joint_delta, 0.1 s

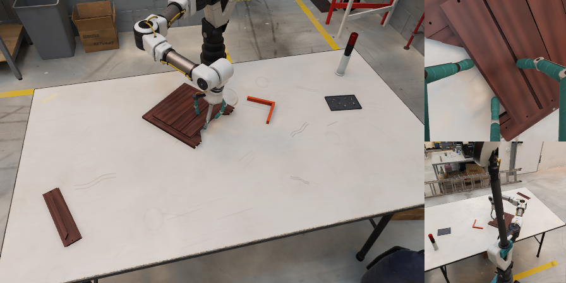R joints 102 76 -94 82 -91 100 56, 491 -515 784, -22 -4 -97, -63 77 11, 79, tips 0 -46 200, 40 23 200, -40 23 200. Torso joints 204. Base. Camera 1225 -1190 1783, -47 46 -76, 69 73 1

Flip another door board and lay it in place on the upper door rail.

R500504500506500501503501t500500500i500500500m500500500 B500500500
